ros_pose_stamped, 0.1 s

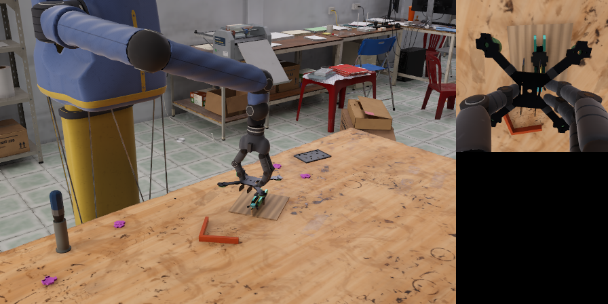R 668 183 126, -2 -6 -100, 91 41 -4, 46, tips 0 -34 176, 15 34 178, -15 34 178. Base. Camera 1829 -928 893, -70 60 -38, 65 76 0
pose: {position: {x: 0.6677, y: 0.1832, z: 0.1257}, orientation: {x: 0.544, y: 0.839, z: -0.030, w: 0.006}}
gripper: {position: 0.0457}
thumb: {thumb_x: 0.0000, thumb_y: -0.0344, thumb_z: 0.1764}
index: {index_x: 0.0152, index_y: 0.0339, index_z: 0.1779}
middle: {middle_x: -0.0152, middle_y: 0.0336, middle_z: 0.1775}
base: {forward: 0.0000, left: 0.0000, turn_left: 0.000}

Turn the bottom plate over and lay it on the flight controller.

pose: {position: {x: 0.6651, y: 0.2260, z: 0.1208}, orientation: {x: 0.522, y: 0.853, z: -0.018, w: 0.014}}
gripper: {position: 0.0311}
thumb: {thumb_x: 0.0000, thumb_y: -0.0250, thumb_z: 0.1743}
index: {index_x: 0.0152, index_y: 0.0271, index_z: 0.1766}
middle: {middle_x: -0.0152, middle_y: 0.0264, middle_z: 0.1760}
